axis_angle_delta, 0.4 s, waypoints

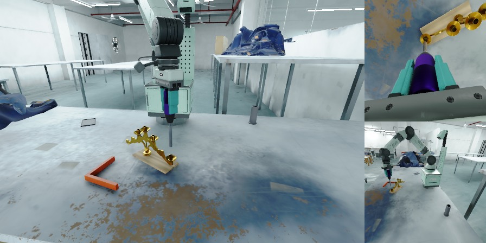R 496 106 234, 1 0 -100, -74 -67 -1, 36. Camera 1032 231 401, -92 -14 -36, -15 99 0

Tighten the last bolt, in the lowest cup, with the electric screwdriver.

position: -0.1 0.0 -2.3; gripper: 2.6
